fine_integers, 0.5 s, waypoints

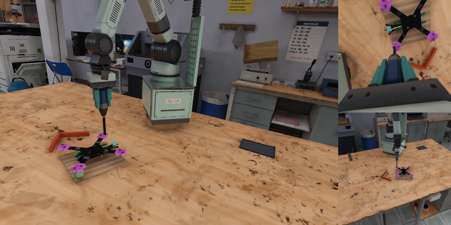R 306 179 947, 0 0 -100, 94 34 0, 34. Camera 286 953 1220, -29 -88 -37, -96 29 7
30617,17884,94741,-18006,-25720,56,3399

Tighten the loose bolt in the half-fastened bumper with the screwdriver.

31381,16677,94420,-17502,-25026,-451,2400
